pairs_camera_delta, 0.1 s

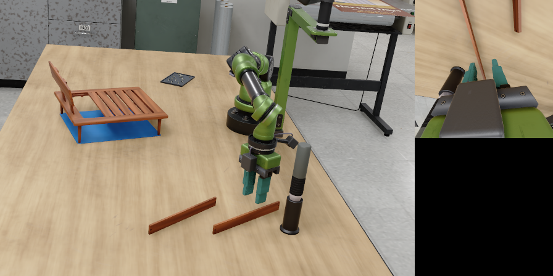R 117 139 1421, -10 91 41, -61 -38 70, 36. Camera 748, 10 -91 -40

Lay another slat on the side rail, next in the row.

position x=+0 y=+24 z=+4 rotation rx=-0.3 ry=-1.5 rz=-0.4
